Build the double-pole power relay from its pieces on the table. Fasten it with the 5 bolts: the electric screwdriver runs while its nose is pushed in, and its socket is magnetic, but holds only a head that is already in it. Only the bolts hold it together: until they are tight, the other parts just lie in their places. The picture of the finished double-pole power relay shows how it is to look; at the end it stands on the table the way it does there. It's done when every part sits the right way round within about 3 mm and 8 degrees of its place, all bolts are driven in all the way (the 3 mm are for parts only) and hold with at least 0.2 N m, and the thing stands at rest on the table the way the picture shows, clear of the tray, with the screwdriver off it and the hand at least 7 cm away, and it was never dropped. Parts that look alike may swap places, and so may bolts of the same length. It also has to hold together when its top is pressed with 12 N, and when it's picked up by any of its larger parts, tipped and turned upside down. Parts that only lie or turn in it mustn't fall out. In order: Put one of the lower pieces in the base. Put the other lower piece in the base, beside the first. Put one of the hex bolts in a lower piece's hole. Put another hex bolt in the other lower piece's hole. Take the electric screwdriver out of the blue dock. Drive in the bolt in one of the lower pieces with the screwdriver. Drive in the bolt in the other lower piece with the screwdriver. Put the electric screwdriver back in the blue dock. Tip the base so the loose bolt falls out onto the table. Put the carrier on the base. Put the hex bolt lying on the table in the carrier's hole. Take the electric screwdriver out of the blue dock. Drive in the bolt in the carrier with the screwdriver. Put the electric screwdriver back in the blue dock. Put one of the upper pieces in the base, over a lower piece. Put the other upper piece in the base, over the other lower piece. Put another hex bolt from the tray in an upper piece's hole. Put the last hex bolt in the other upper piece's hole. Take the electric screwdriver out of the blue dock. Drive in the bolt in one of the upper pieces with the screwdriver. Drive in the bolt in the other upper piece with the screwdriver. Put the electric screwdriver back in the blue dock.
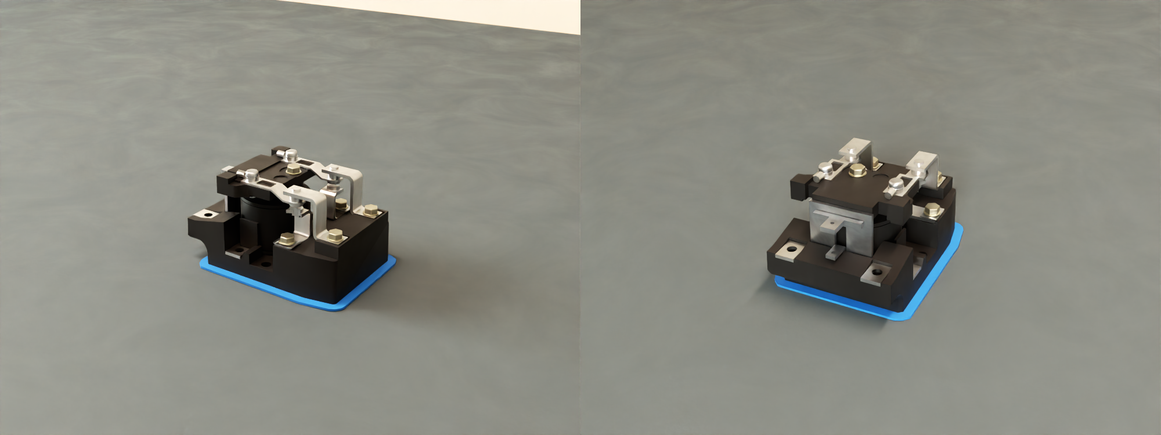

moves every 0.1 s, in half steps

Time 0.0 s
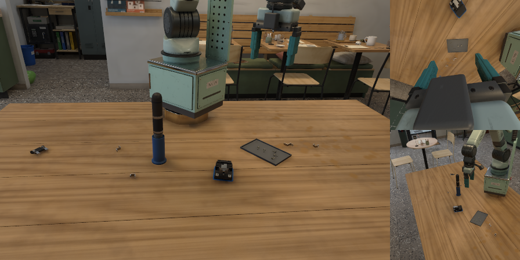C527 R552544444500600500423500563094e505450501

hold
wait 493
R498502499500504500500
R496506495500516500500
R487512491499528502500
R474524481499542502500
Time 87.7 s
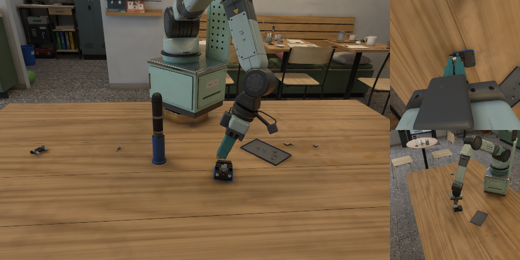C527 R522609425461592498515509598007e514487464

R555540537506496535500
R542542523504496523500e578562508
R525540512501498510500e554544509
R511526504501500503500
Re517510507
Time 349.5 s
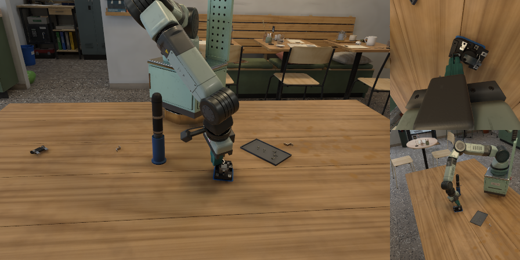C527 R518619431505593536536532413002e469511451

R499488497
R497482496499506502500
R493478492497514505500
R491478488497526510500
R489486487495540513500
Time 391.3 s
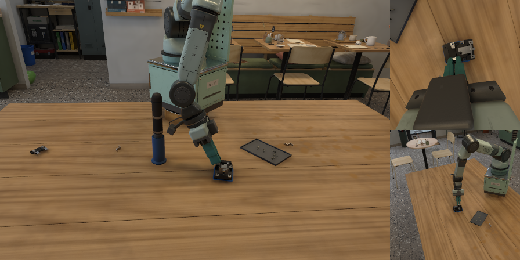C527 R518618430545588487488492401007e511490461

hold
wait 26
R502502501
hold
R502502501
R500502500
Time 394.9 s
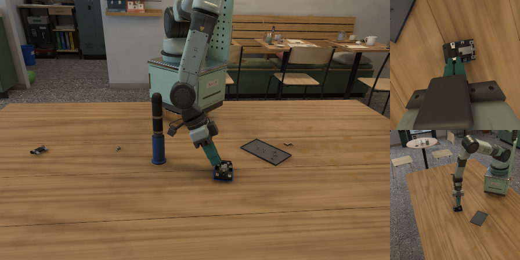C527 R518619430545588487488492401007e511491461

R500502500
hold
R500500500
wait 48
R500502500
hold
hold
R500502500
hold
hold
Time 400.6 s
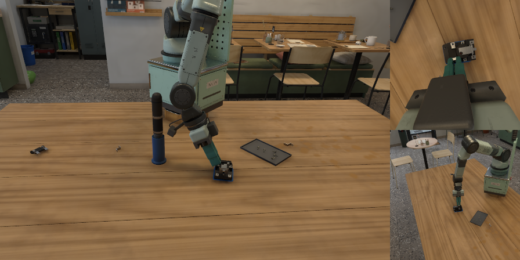C527 R518620431545588487488492401007e511491460

hold
Re454490493
hold
hold
hold
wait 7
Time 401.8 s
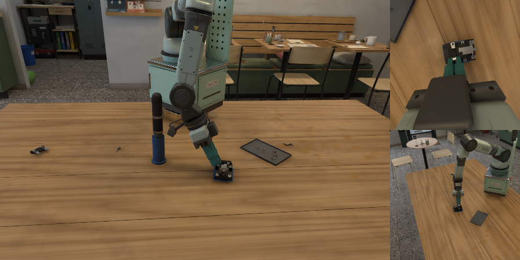C527 R518620431545588487488492401007e505490459

hold
hold
hold
hold
hold
hold
hold
hold
hold
hold
hold
hold
hold
hold
hold
hold
hold
hold
hold
hold
hold
hold
hold
hold
hold
hold
hold
R500502500500500500514
R500502500500500500504
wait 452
R500498500
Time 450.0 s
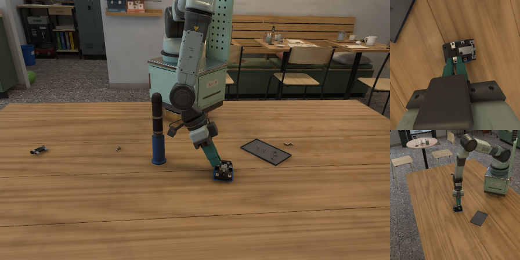C527 R518620431545588487488492401011e505490459

R500496500
R498492499
R498486499
R505478503
R521472507
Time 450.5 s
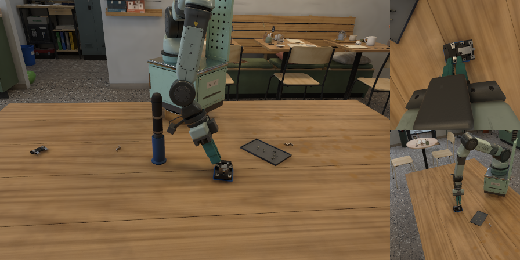C527 R519617431545588487488492401011e505487461

R542470514
R565472527500502500500
R576478533501514507500e557466541
R568488530505536521500
R558494527510552531513
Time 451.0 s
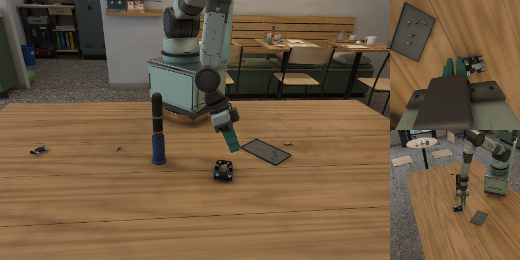C527 R534611437537591483476491403011e517479470

R548498524517558532500
R540500518516556529500
R528498511516552525500e454506475
R522498510518550521500
R523500513522552521500
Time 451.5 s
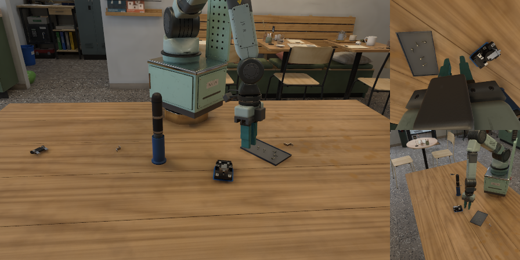C527 R544610442505599487433493426024e515478471

R527502513527556522500
R529502514532558517500
R527504513533558514500
R524506511533558511500
R523508508533558507500
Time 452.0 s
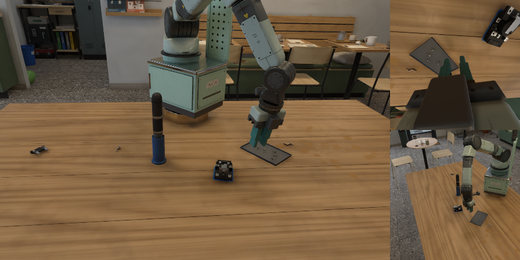C527 R552611445489598518405495469024e514490462

R523506508535560503500
R524506506534558500500
R524506506534560496500e461554467
R524508506534560492500
R524508506532560488500
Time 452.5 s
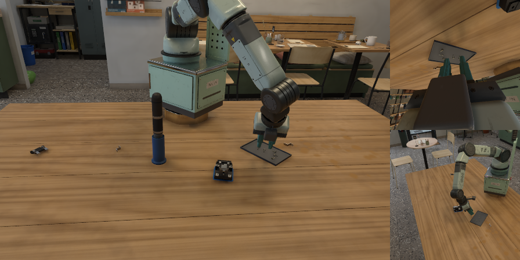C527 R558612447509587549403497523024e506504454

R525508505531560485500
R523510504528560481500
R523512504526560478500
R523514504523554479500
R521516503518546480500
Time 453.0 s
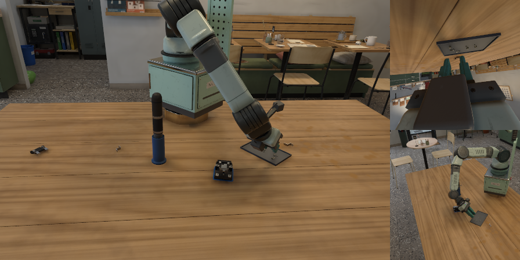C527 R565615449551567554428499569024e489516449

R517522502510534485500
R513526501505518491500
R507520499503508495500
R501508498
hold
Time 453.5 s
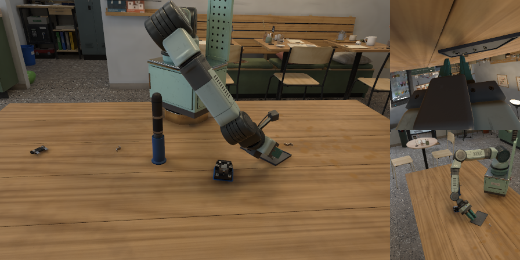C527 R568620449565560547441500581024e482524448

R500502500
hold
hold
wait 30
R499500502500500500490
R499502502500502500500
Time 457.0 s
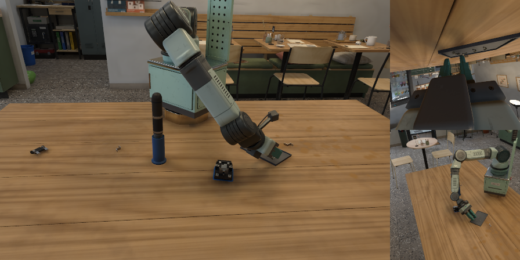C527 R568620449565560547441500581024e482524448

R498506499500504500500
R500508500500506500500
R499506502
R499506502500502500500
R500506500
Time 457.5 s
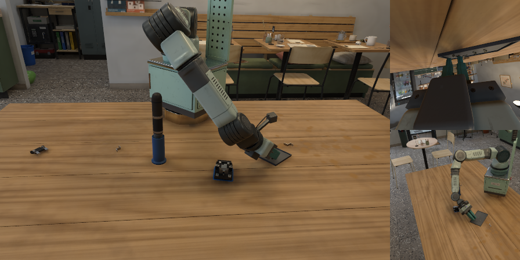C527 R567621449566560545444500583014e481525448

R502506501
hold
R500502500
hold
R500502500
R500502500
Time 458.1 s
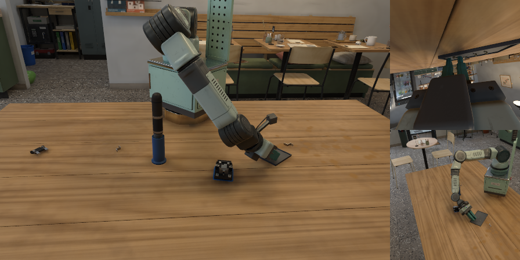C527 R568622449566560545444500583014e481526448

R501504498
R501504498
R500504500
hold
R500500500
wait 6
R500502500
hold
hold
hold
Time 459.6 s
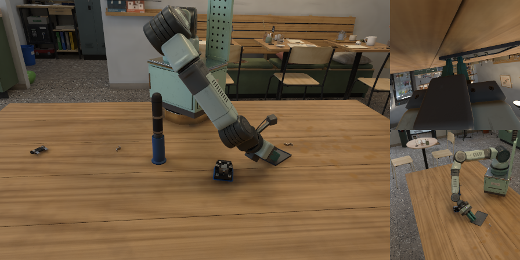C527 R568623449566560545444500583014e481527448

hold
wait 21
R500502500499500502486
hold
R499502502500500500500
hold
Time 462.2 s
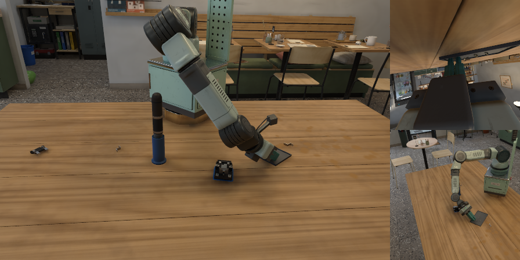C527 R568623449566560545444500583006e481527448

hold
hold
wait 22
R496490498498502504500
R490474497496504507500
R482468490490512518500
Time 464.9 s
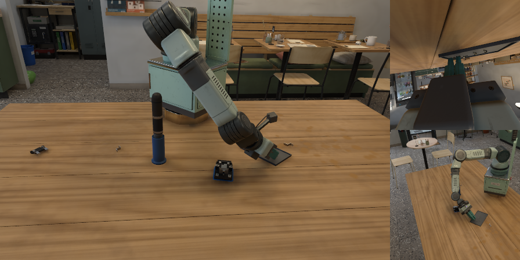C527 R567622448566561544445500583006e481523448

R472472485485522528500
R463478480481528540500
R456480476477532549500
R453486474480532553500
R449490472482534554500
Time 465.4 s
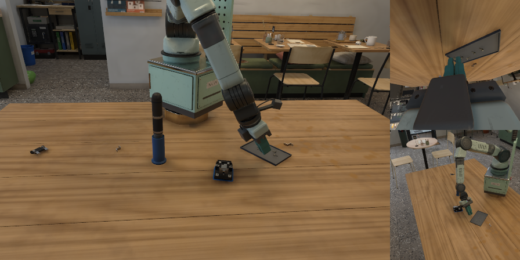C527 R557615443545588516468499595006e494494456

R447492471485534556500
R448492469489534558500
R448494469493534558500
R450496470496534557500
R450500470499534559500
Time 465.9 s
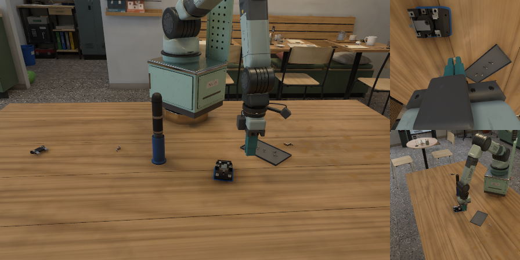C527 R543614435498600500500500600006e533485476

R451504473502532558500
R458506477505528553500
R467510482507524545500
R475516487506518531500
R482524490504510518500
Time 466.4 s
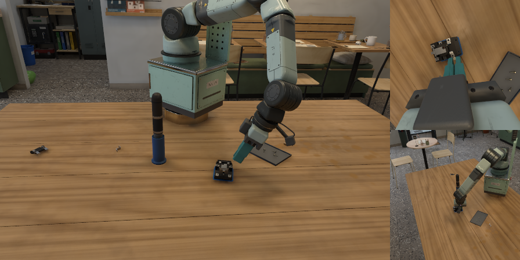C527 R533616429457590510524501597006e552505481

R491520495502504508500
R496510498501502503500
hold
R500502500
hold
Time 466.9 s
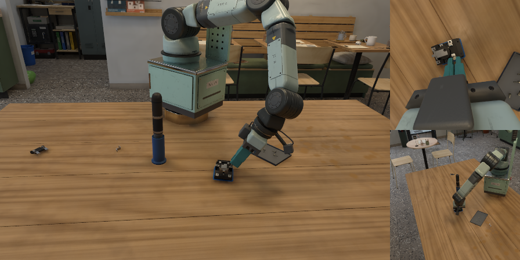C527 R531618428454588511527501596006e553509480

R500502500
hold
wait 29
R500502500
R501504498
R501504498
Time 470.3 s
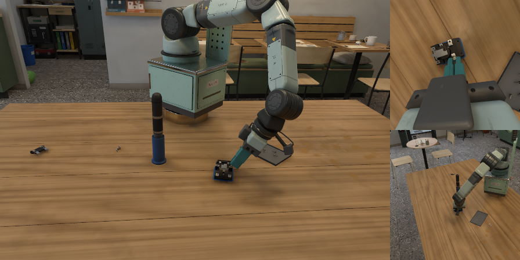C527 R532619428454588511526501596006e553510480

R500504500
hold
R500504500
R502504501
R502504501
